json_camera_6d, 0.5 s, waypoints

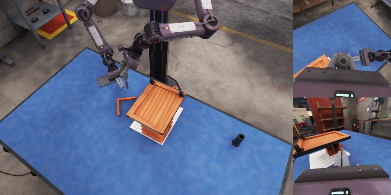R -160 -72 1278, 46 81 -36, -89 40 -22, 2. L -130 -137 1055, -53 61 59, -30 -78 54, 29. Base. Camera 1186, -4 -56 -83
{"right": {"position": [-0.160, -0.072, 1.278], "rotation": [0.032, -0.423, -0.905, -0.888, 0.404, -0.220], "gripper": 0.002}, "left": {"position": [-0.130, -0.137, 1.055], "rotation": [-0.796, -0.110, -0.595, -0.298, -0.785, 0.544], "gripper": 0.029}, "base": [0.000, 0.000, 0.000]}

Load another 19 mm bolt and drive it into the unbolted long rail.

{"right": {"position": [-0.140, -0.047, 1.259], "rotation": [-0.013, -0.508, -0.861, -0.887, 0.404, -0.225], "gripper": 0.005}, "left": {"position": [-0.153, -0.142, 1.095], "rotation": [-0.801, -0.120, -0.587, -0.281, -0.789, 0.546], "gripper": 0.000}, "base": [0.000, 0.000, 0.000]}
